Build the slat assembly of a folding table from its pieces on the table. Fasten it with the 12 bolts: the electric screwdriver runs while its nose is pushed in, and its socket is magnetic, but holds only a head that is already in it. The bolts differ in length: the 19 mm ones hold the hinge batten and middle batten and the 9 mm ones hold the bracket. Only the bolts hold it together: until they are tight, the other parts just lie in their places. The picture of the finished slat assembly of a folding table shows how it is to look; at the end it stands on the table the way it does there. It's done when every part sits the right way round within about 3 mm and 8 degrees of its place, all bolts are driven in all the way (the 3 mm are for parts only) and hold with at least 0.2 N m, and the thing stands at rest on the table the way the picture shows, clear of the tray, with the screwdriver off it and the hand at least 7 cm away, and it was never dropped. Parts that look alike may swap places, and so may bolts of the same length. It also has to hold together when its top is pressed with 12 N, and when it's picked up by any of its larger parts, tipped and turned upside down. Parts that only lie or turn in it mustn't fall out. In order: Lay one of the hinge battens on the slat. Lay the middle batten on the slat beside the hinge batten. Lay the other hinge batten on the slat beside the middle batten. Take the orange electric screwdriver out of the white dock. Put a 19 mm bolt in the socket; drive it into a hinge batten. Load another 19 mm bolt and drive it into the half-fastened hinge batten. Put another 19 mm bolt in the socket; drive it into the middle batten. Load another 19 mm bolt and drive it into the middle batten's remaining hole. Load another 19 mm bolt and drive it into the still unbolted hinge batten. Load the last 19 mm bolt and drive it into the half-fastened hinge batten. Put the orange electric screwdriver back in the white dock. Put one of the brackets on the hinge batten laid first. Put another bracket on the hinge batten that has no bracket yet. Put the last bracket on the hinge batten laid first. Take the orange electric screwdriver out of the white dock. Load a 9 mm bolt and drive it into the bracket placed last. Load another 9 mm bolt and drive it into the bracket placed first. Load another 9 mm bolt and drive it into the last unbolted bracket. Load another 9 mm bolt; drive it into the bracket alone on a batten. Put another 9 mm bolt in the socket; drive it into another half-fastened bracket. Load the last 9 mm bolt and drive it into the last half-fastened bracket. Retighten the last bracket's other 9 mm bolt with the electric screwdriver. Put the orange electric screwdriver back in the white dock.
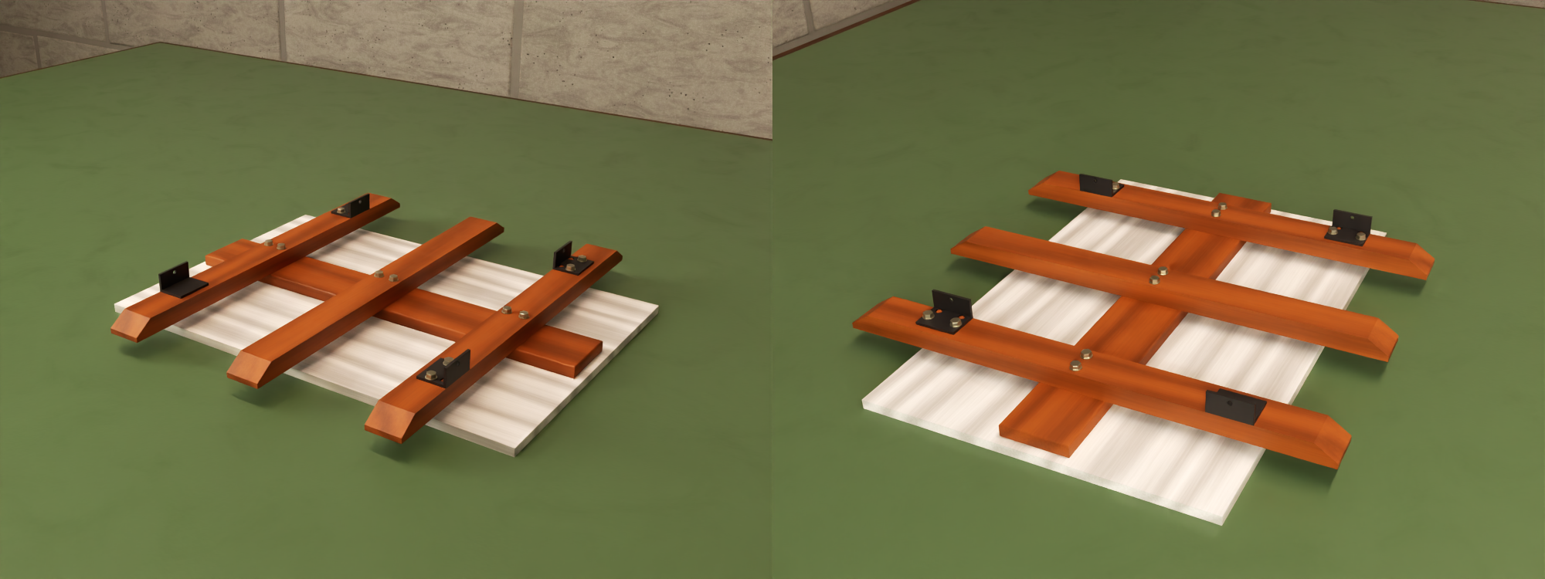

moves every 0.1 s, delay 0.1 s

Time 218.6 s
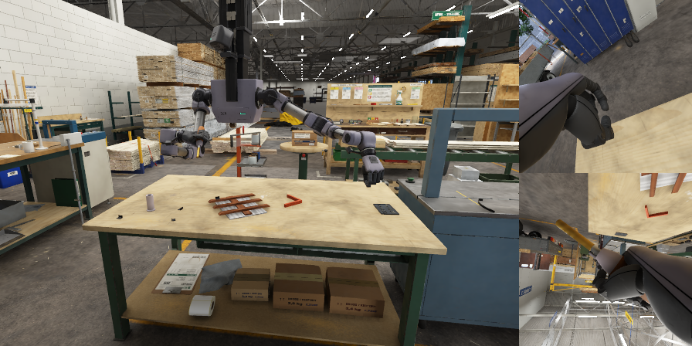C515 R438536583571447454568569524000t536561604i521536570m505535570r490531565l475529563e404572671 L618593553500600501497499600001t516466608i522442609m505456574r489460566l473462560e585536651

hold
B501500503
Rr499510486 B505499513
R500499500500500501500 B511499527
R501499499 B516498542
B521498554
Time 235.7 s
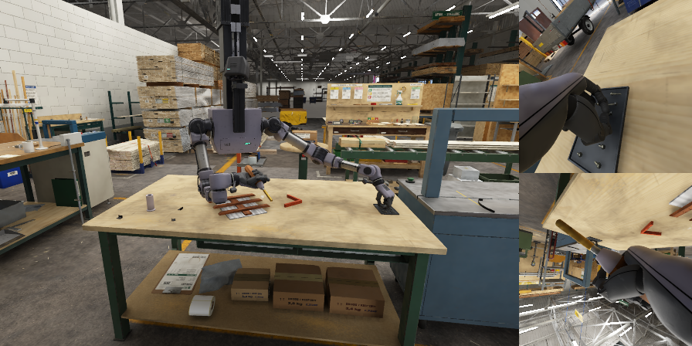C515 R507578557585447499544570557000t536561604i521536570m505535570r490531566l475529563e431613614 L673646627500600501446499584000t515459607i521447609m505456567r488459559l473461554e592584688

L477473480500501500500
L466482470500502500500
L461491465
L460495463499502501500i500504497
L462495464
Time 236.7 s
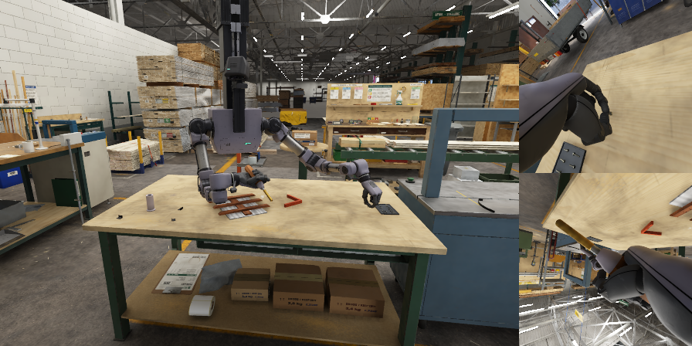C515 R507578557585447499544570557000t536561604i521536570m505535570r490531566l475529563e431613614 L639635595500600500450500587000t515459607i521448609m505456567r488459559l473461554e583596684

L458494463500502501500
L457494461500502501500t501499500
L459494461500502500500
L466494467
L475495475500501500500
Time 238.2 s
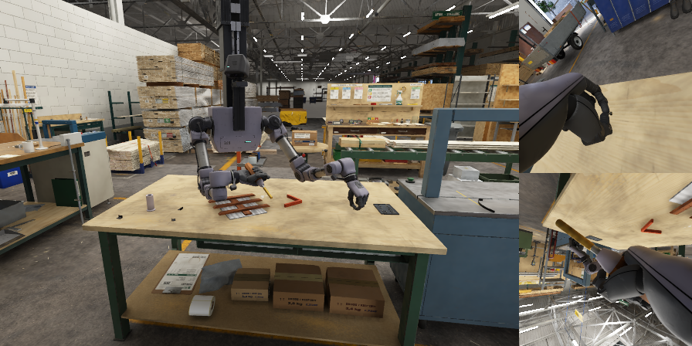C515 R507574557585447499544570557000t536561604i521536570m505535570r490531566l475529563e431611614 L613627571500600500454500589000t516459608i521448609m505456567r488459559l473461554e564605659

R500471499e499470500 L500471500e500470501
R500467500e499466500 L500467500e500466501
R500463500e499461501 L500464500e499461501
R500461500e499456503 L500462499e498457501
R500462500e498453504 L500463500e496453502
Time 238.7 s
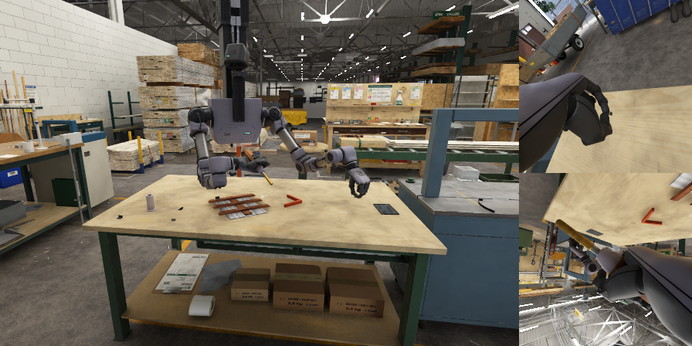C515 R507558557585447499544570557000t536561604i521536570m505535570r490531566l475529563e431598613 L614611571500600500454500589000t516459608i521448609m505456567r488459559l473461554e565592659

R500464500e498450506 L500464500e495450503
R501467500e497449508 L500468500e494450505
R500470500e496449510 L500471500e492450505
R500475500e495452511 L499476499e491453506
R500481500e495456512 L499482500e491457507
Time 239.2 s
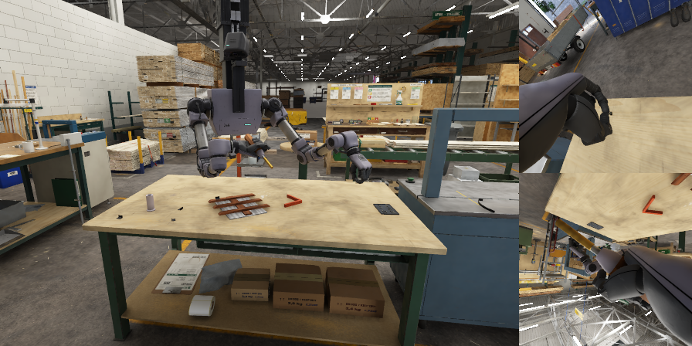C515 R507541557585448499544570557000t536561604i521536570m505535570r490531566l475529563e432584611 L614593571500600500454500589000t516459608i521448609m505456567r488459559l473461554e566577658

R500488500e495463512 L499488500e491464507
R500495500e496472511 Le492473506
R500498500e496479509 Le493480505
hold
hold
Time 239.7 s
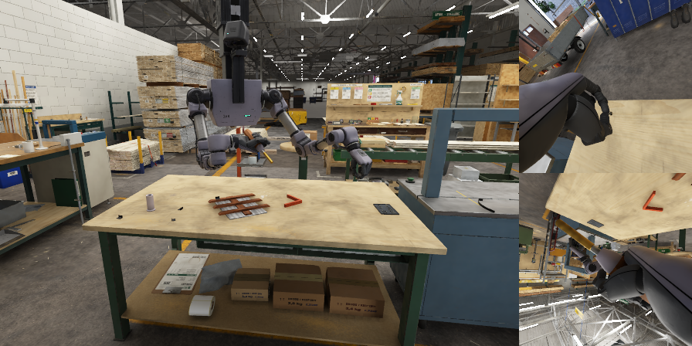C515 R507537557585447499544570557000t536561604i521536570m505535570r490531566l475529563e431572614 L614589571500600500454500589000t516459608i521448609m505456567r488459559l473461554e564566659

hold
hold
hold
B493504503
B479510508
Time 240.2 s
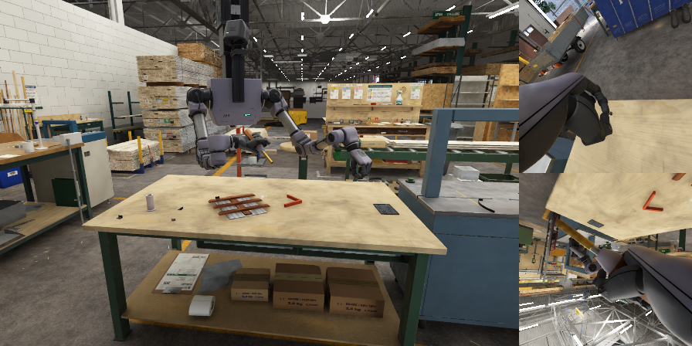C515 R507537557585447499544570557000t536561604i521536570m505535570r490531566l475529563e431572614 L614589571500600500454500589000t516459608i521448609m505456567r488459559l473461554e564566659

B464517514
B454522518
B453523518
B458520516
B470514511
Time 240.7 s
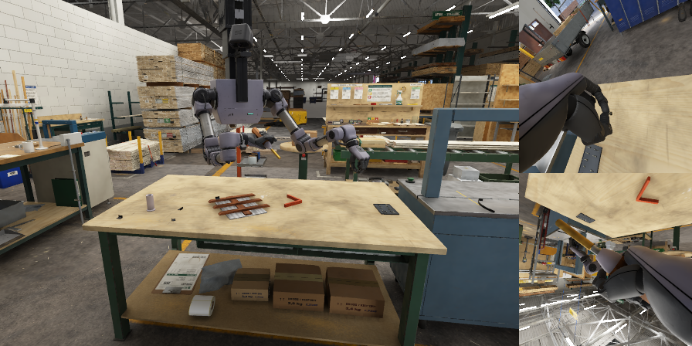C515 R517537582585447503541570559000t536561604i521536570m505535570r490531566l475529563e437572631 L622589601500600500450500586000t516459608i521448609m505456567r488459559l473461554e568566683

B485507506
hold
hold
hold
hold
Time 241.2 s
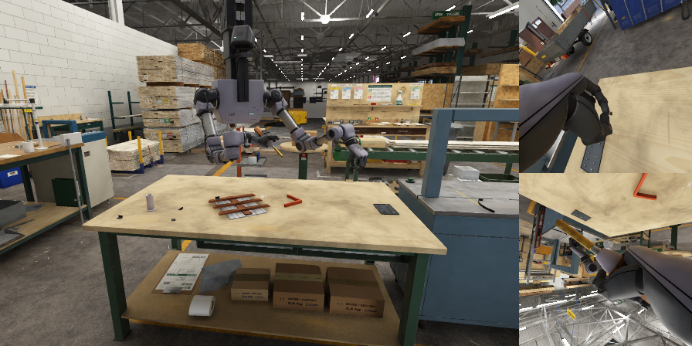C515 R519536588585447505540570559000t536561604i521536570m505535570r490531566l475529563e439572640 L624589609500600500448500586000t516459608i521448609m505456567r488459559l473461554e569566694

hold
hold
hold
Rr499510486
hold
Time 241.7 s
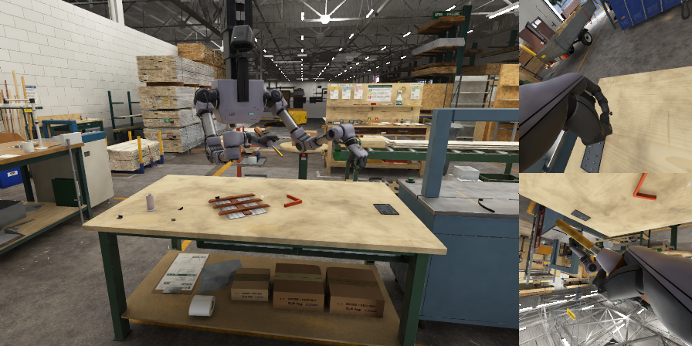C515 R519537588585447505540570559000t536561604i521536570m505535570r490531566l475529563e439572639 L624589609500600500448500586000t516459608i521448609m505456567r488459559l473461554e569566694

hold
hold
hold
Rl498510487
hold
hold
hold
hold
hold
hold
hold
hold
hold
hold
hold
hold
hold
Rl498510486
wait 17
R499506504502500501500 L492503498499501503500
R498514510504500502500 L482507494497502506500
R497524519507500504500 L469512492495503510500
R496529524510500504500 L461514491493504512500
R495534527511499505500 L455516489493505514500
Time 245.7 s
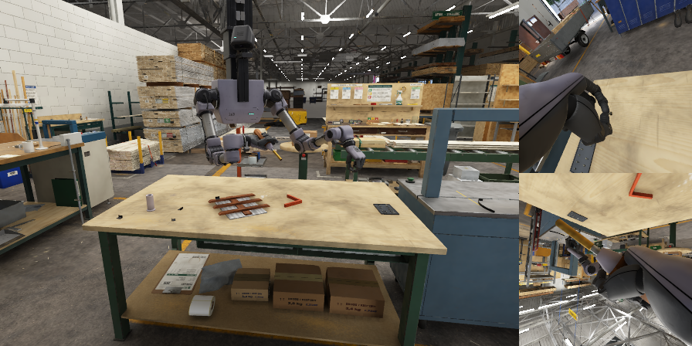C515 R518542592586449502539567563000t536561604i521536570m505535570r490531566l475529563e438575644 L617592607492600497450499587000t516459608i521448609m505456567r488459559l473461554e567568695

R495536528511499505500 L452516488493505515500
R496538527511499505500 L451519487492505515500
R496538526511500504500 L453521489492505515500
R497534523510500504500 L452522489492505515500
R498525518507500504500 L451519488493505515500
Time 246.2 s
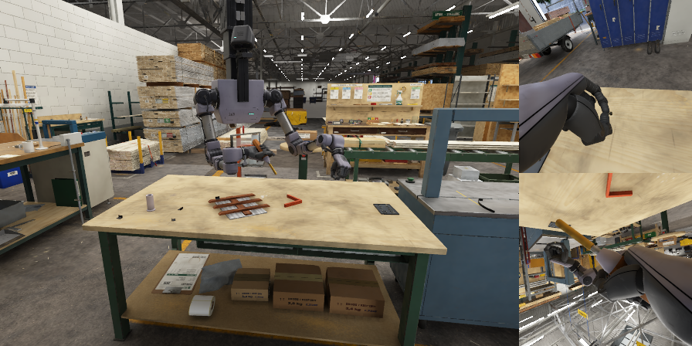C515 R516563607590457492534555576000t536561604i521536570m505535570r490531565l475529563e433582665 L590602600465592485459500591000t516459608i521448609m505456567r488459559l473461554e555575699

R499513509504499503500 L452518487493505515500
R500506503 L451520487492505515500
R500501500 L453521490492505515500
L454521492492505515500
L455519492493505515500
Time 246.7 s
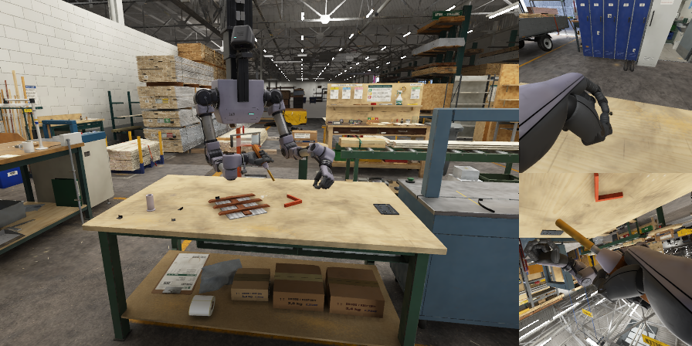C515 R515568610591459490532552579000t536561604i521536570m505535570r490531565l475529563e433583668 L567611594443579478466502594000t516459608i521448609m505456567r488459559l473461554e546579699

L455518491493505515500
L454518489493505515500
L454518487493504514500
L453519486492504514500
L453519486492505514500
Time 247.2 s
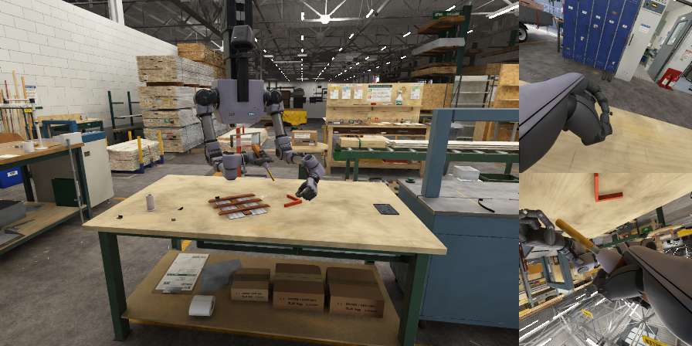C515 R515568610591459490532552579000t536561604i521536570m505535570r490531565l475529563e433583667 L542620589423559475474506596000t516459608i521448609m505456567r488459559l473461554e537580696

L458518488493504513500
L465515491495504511500
L479509495497502507500
hold
hold
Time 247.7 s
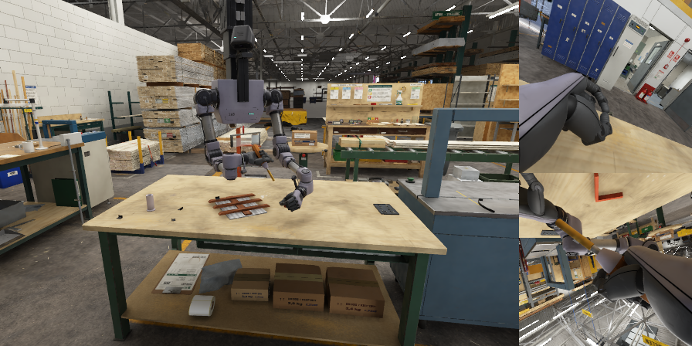C515 R515568610591459490532552579000t536561604i521536570m505535570r490531565l475529563e433583668 L522627583411539475478512597000t516459608i521448609m505456567r488459559l473461554e533578687

L501501500
hold
hold
hold
hold
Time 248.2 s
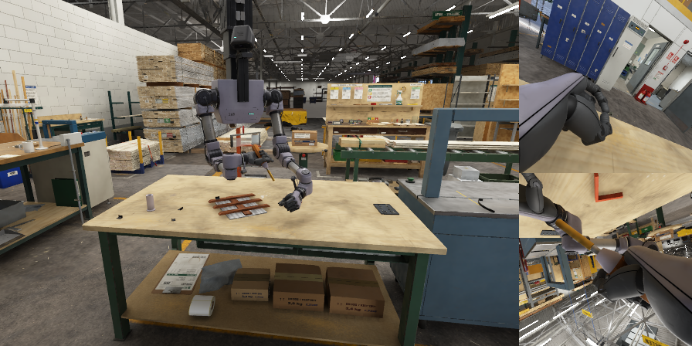C515 R515568610591459490532552579000t536561604i521536570m505535570r490531565l475529563e433583667 L522627583411539475478512597000t516459608i521448609m505456567r488459559l473461554e533578686

hold
hold
hold
hold
hold
hold
hold
hold
hold
hold
hold
hold
Rr499510487
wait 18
Rr499510486
hold
hold
hold
hold
hold
R500501499 L500498501
R500510496 L499492505
R499520492500500500500 L498486509
R498529488500500499500 L497483511500501500500
R499532486 L497484510
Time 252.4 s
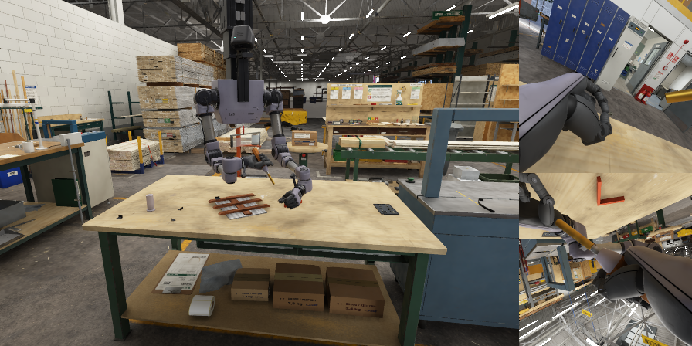C515 R515574608591459491532552579000t536561604i521536570m505535570r490531565l475529563e432583666 L522623586411539475478512597000t516459608i521448609m505456567r488459559l473461554e531579690

R503528487500500500500 L499490505
R506520490 L500496501499500500500
R505510494
hold
hold
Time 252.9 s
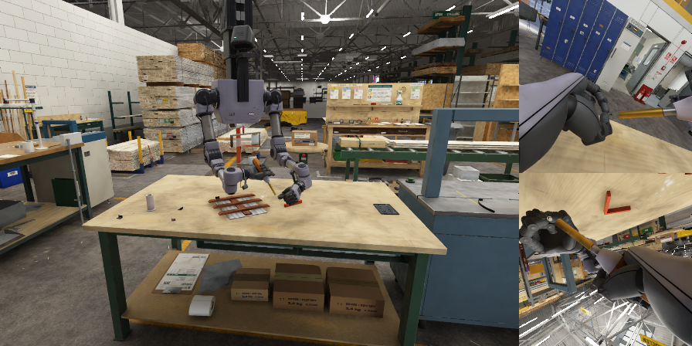C515 R516585603590457491533551579000t536561604i521536570m505535570r490531565l475529563e432582660 L521620588411539476479513597000t516459608i521448609m505456567r488459559l473461554e529581695

hold
L500500500
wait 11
Lt500498500
hold
hold
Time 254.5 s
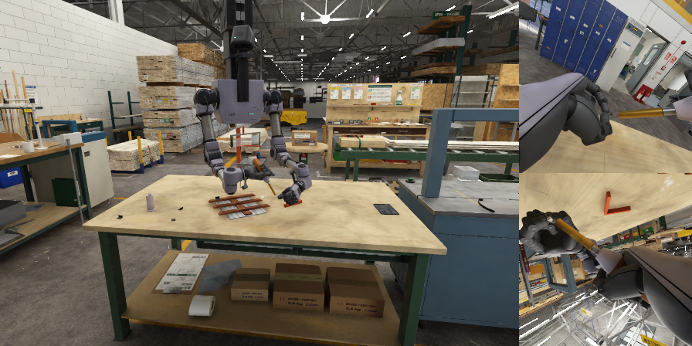C515 R516585603590457491533551579000t536561604i521536570m505535570r490531565l475529563e432582660 L521620588411539476479513597000t516459608i521448609m505456567r488459559l473461554e529581695

Lt500499500
hold
hold
hold
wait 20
R500499499501501500500 L500500500498500500500
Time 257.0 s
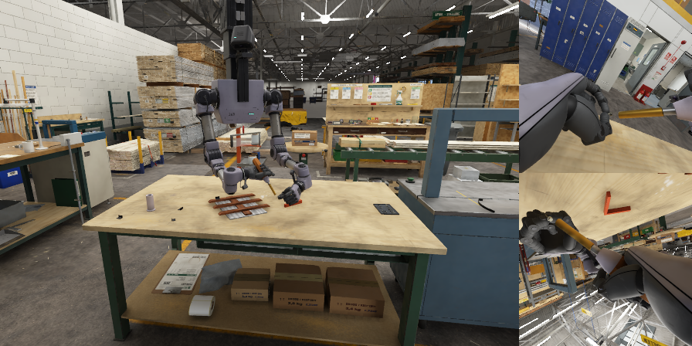C515 R516585603590457491533551579000t536561604i521536570m505535570r490531565l475529563e432582660 L521620588411539476479513597000t516459608i521448609m505456567r488459559l473461554e529581695

R500498498504505497500 L499500500491501501500
R499498496506509495500 L498499501484502501500
R498499496508511494500 L498499501479503502500
R498499495507511494500 L497499500477503503500
R499499496505507496500 L498497499477502503500
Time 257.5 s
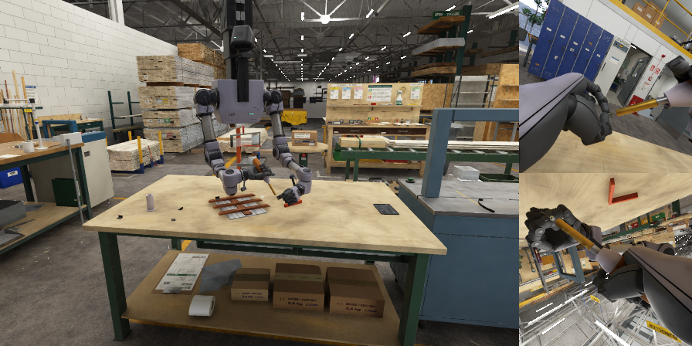C515 R515584601585452476545542579000t536561604i521536569m505535570r490531565l475529563e432582664 L520620588410531470482534592000t515459608i521448609m505456567r488459559l473461554e533580693

L498497500480502502500t501498500i500504497
L499498500488501501500
hold
hold
Ri501508486 L500500500
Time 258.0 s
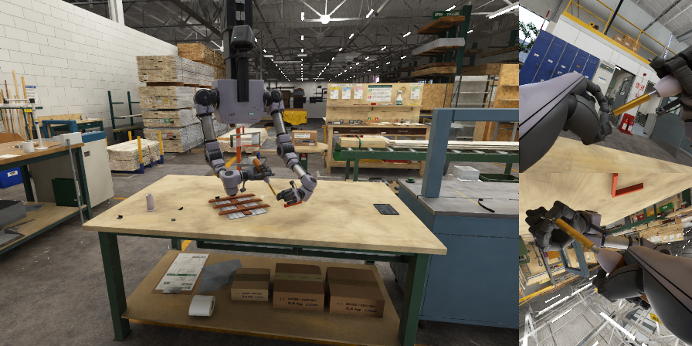C515 R515584600582451471550538578000t536561604i521536569m505535570r490531565l475529563e432583667 L519618588408521466482554582000t516459608i521448609m505456567r488459559l473461554e539576684

hold
hold
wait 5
Rr499510487 L500500501
L499499502
L498499503
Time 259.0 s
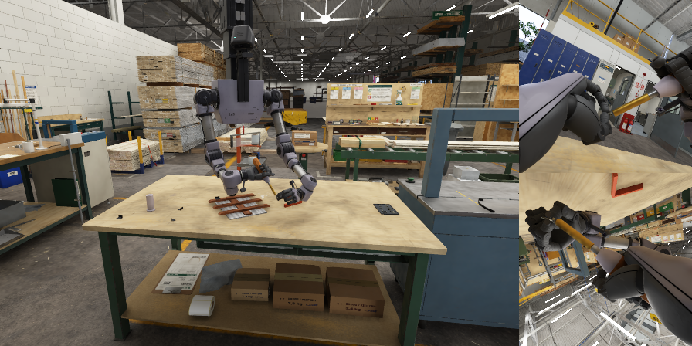C515 R515584600582451471550538578000t536562604i521536570m505535570r490531565l475529563e432583667 L519618588408522466482554583000t516459608i521448609m505456567r488459559l473461554e539576685

L498498502
Rl498510487 L498498501
hold
hold
L499498499
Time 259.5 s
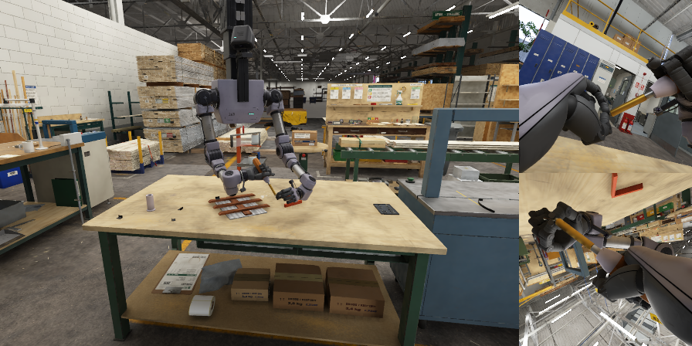C515 R515584600582451471550538578000t536562604i521536569m505535570r490531565l475529563e432583667 L518618589408522466482554583000t515459608i521448609m505456567r488459559l473461554e538577687

L499499499504499502500
L499500500510497505500
L499502502514495508500
L499502502515494508500
L499501501512496506500
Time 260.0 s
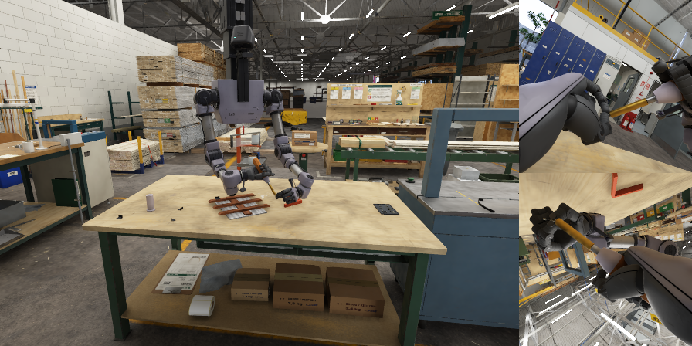C515 R515584600582451471550538578000t536562604i521536569m505535570r490531565l475529563e432583667 L518617589408520465476542587000t515459608i521448609m505456567r488459559l473461554e535579692

L499500500506498503500
L500500499
L501501498
hold
L501501499
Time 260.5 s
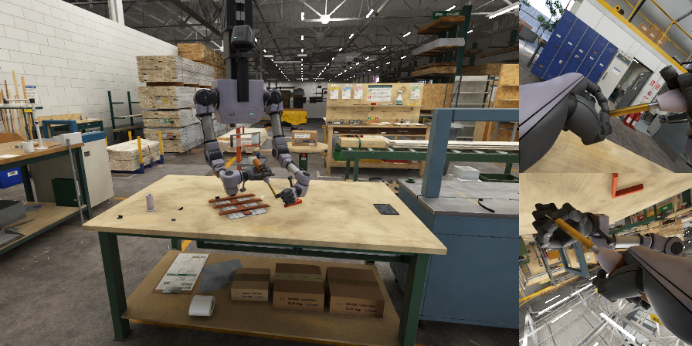C515 R515584600582451471550539578000t536562604i521536569m505535570r490531565l475529563e432583667 L518618589409518464471532590000t516459608i521448609m505456567r488459559l473461554e532581695

hold
hold
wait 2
Rm500511488
hold
hold
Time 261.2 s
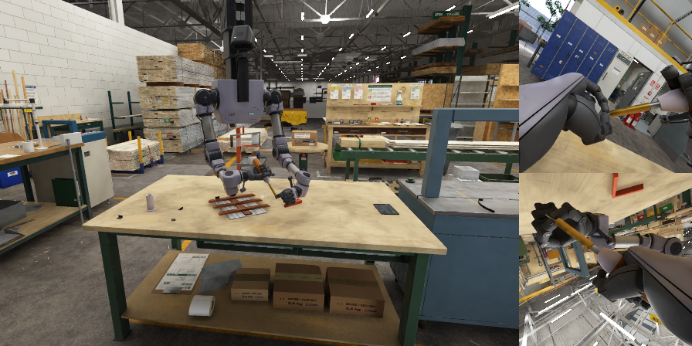C515 R515584600582451472550538578000t536562604i521536569m505535570r490531565l475529563e432583667 L518618589409518464471532590000t516459608i521448609m505456567r488459559l473461554e533581695

hold
Rl498510486
hold
Ri501507485
hold
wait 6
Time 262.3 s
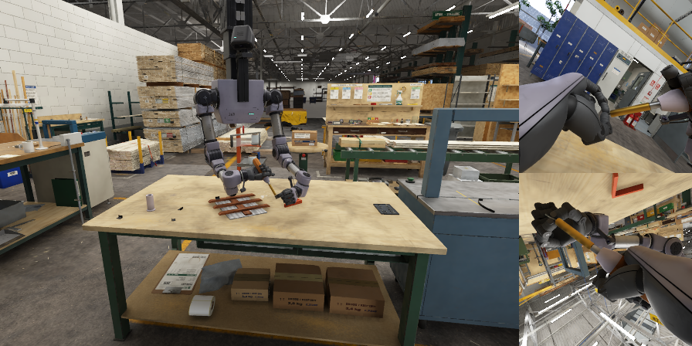C515 R515584600582451472550538578000t536562604i521536569m505535570r490531565l475529563e432583667 L518618589409518464471532590000t516459608i521448609m505456567r488459559l473461554e533581695

hold
hold
hold
hold
hold
hold
hold
hold
hold
hold
hold
hold
Ri501508486
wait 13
Lt500499500i500502499
Lt501500500i500501500
Lt500501500i500499500
Lt500501500
Lt500501500i500498500
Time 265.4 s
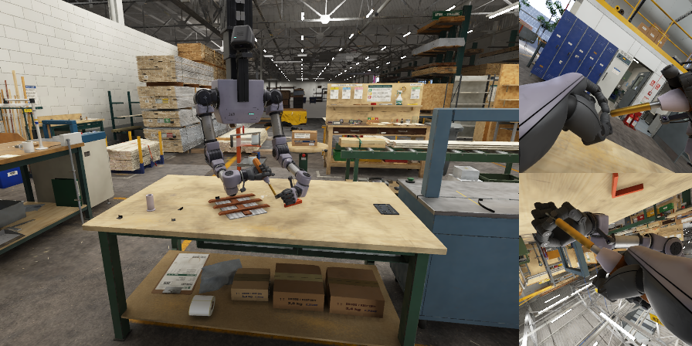C515 R515584600582451471550538578000t536562604i521536569m505535570r490531565l475529563e432583667 L518618589409519464471532590000t516460608i521448609m505456567r488459559l473461554e533581695

Lt500502500i500498500
Lt500505500i501496500
Lt500505500
hold
Lm500500504r500501503l500501503
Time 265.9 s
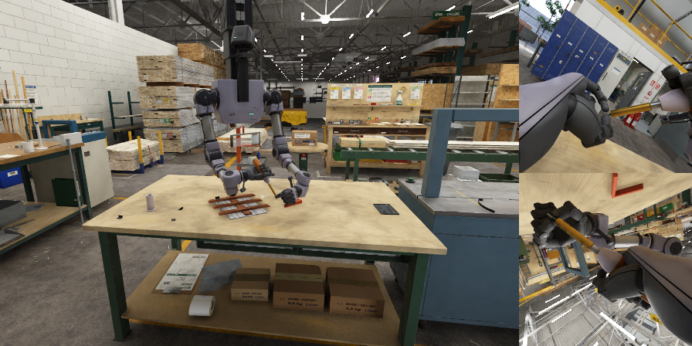C515 R515584600582451471550538578000t536562604i521536569m505535570r490531565l475529563e432583667 L518618589409518464471532590000t516464608i522443609m505456567r488459559l473461554e533581695

R497495503 L507501501i500499500m500500506r500501505l500501504
R492487508 L521501504501499499500m500500506r500501505l500501504
R484487513504501504500 L535498510504497496500i500499501l500500503
R476495516510501510500 L543493519506496493500m500500502r500500502
R471507517516502515500 L545490525508495492500
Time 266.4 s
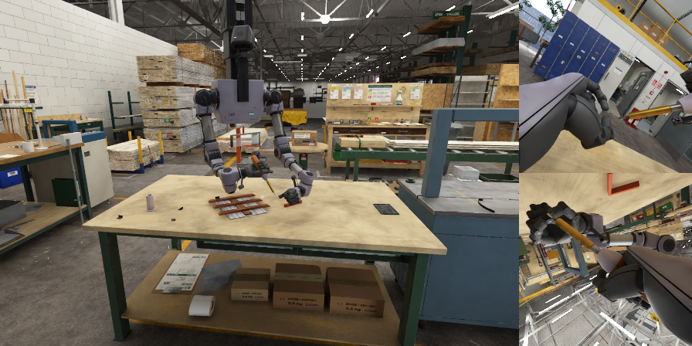C515 R512580603583453470550538578000t536562604i521536569m505535570r490531565l475529563e430584671 L526618590410521463470530590002t516466608i522442609m505456573r489460565l473462558e537581697

R472515515518502517500 L545489526508494492500
R475520514519502519500 L547488524508494491500
R476522514520502519500 L547489524508495491500
R476523513520503519500 L548489524508495491500
R477525512519503519500 L548490523508495491500
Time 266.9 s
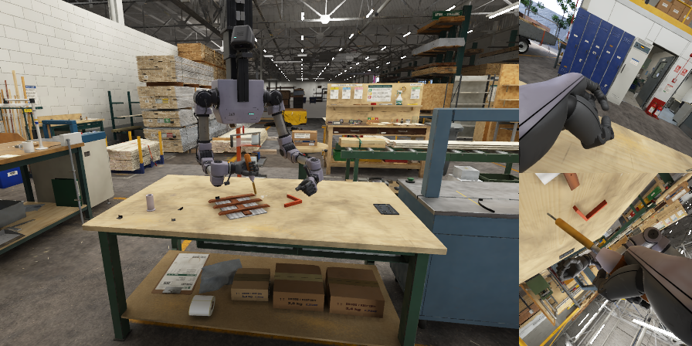C515 R498589610590491458543526586000t536562604i521536569m505535570r490531565l475529563e414585681 L550613603418540459466522591002t516466608i522441610m505456574r489460566l473462559e547581716

R484526508514502514500 L548490522508495491500
R493527503507501508500 L549489521508494491500
R500522501 L549488523508494491500
R502511500501500501500 L549487524508495492500
L550487524508495491500
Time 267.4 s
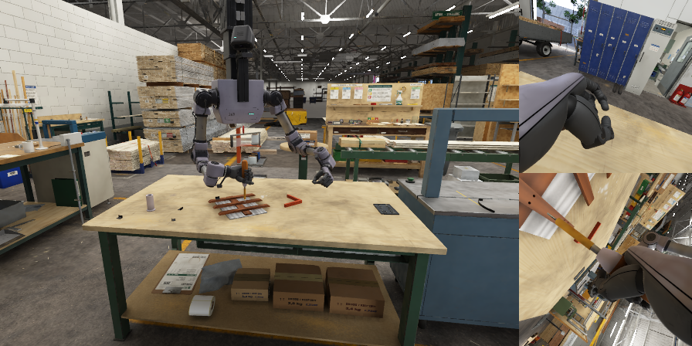C515 R492603614588517456541517589000t536562604i521536569m505535570r490531565l475529563e408584683 L575608615430558459460515590002t516466608i522441610m505456574r489460566l473462559e564573729

L549489522508495491500
R500499500 L547490520508495491500
L548490521508494491500
L548488522508494491500
L545488522508495491500
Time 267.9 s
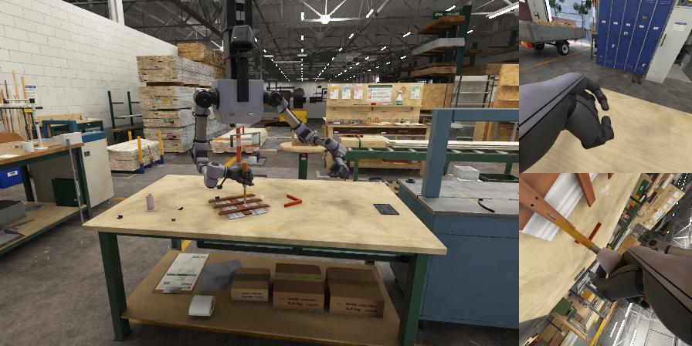C515 R492604614588517456541517590000t536562604i521536569m505535570r490531565l475529563e408584683 L601603627444574463453508588002t516466608i522441610m505456574r489460566l473462559e580559739

L546489522508495491500
L547491522509494491500
L548492523509494491500
L547492522508495491500
L547491522508495490500
